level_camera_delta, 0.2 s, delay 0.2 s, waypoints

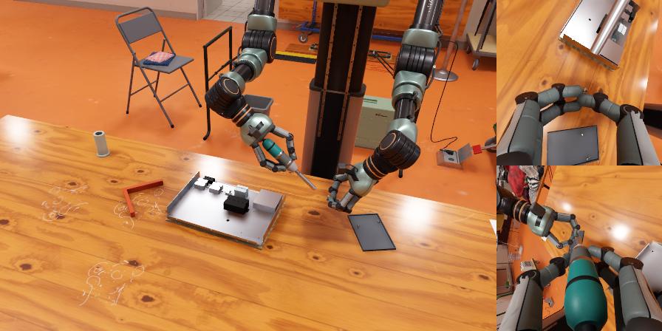R 109 577 859, 71 65 -28, -70 65 -28, 18, tips 0 -18 145, 12 20 146, -12 15 146. L 231 683 824, -53 82 19, -1 -23 97, 0, tips 0 5 128, 12 -4 130, -12 -4 130. Base. Camera 827, 1 57 82, 100 -2 0

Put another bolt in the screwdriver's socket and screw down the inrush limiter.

R503501499500500500485t500525488i500475489m500484493 L482486494530463499500t500499500i500501500m500501500 B501500500
